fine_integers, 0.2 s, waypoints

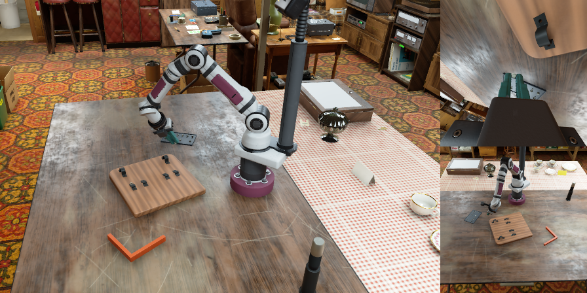R 9 -365 80, -56 6 -83, 39 -86 -33, 8. Camera 1142 506 932, -74 -42 -52, -51 86 3
888,-36526,8028,-27237,-7160,8029,831

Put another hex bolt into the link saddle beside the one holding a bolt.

6624,-36198,7631,-27195,-9133,4707,14
